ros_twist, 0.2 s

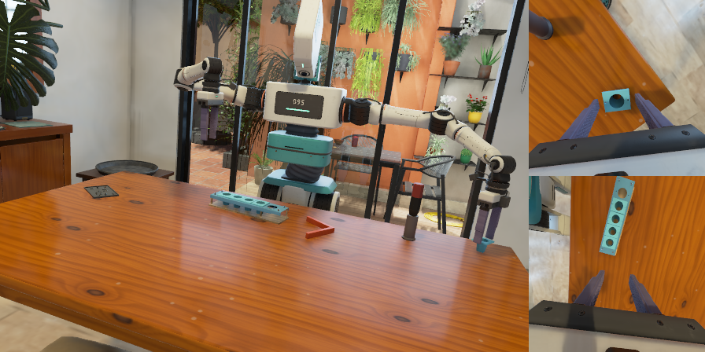R 401 -270 278, 1 1 -100, 100 0 1, 58. L 263 744 51, 0 -1 -100, -85 53 -1, 84. Base. Camera 1725 430 500, -92 -32 -23, -35 93 10

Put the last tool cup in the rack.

right_twist: {linear: {x: 0.000, y: 0.000, z: 0.000}, angular: {x: 0.00, y: 0.00, z: 0.00}}
right_gripper: {position: 0.058}
left_twist: {linear: {x: -0.001, y: 0.000, z: -0.016}, angular: {x: 0.00, y: 0.00, z: 0.00}}
left_gripper: {position: 0.084}
cmd_vel: {linear: {x: 0.000, y: 0.000}, angular: {z: 0.00}}
